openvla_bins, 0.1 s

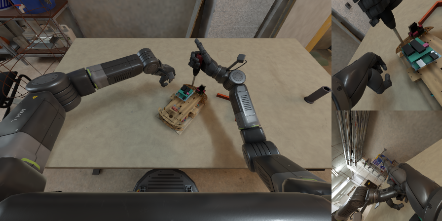R 86 -220 553, -99 3 -13, -8 -90 43, 0, tips 66 94 79, 22 34 72, 5 28 62, -11 28 63, -30 56 80. L 10 -142 692, 0 53 85, -65 65 -40, 4, tips 17 -33 106, 18 -61 108, 7 -44 74, -10 -40 66, -21 -39 59. Base. Head 0 55. Camera 590, 0 -53 -85

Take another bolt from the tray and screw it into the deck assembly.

127 129 129 128 128 128 0 128 128 128 128 128 128 128 128 128 128 128 128 128 128 128 128 128 128 128 128 128 9 128 128 128 128 128 128 128 128 128 128 128 128 128 128 128 128 128 128 128 128
